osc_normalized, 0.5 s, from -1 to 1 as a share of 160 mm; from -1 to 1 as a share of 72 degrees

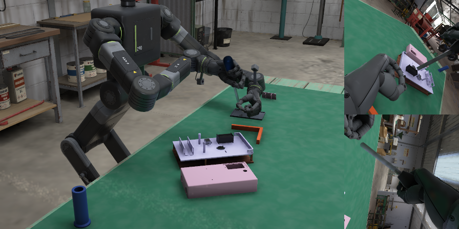R 525 -69 259, 72 -58 -39, 69 68 26, 0, tips 16 48 122, 23 58 124, 5 52 124, -10 37 75, -22 36 73. L 491 52 115, -46 -85 -27, -89 43 17, 0, tips 18 -39 106, 19 -51 107, 7 -45 63, -10 -43 56, -22 -42 51. Base. Camera 1030 -1446 719, -46 81 -37, 87 49 -1

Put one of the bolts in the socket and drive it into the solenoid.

[0.001, 0.060, -0.077, 0.002, 0.001, -0.002, 0.99, 0.000, 0.000, 0.000, 0.000, 0.000, 0.000, 0.000, 0.000, 0.000, 0.000, 0.000, 0.000, 0.000, 0.000, 0.000, -0.001, -0.002, -0.001, 0.000, 0.000, 0.000, 1.00, 0.000, 0.000, 0.000, 0.000, 0.000, 0.000, 0.000, 0.000, 0.000, 0.000, 0.000, 0.000, 0.000, 0.000, 0.000, 0.000, 0.000, 0.000]
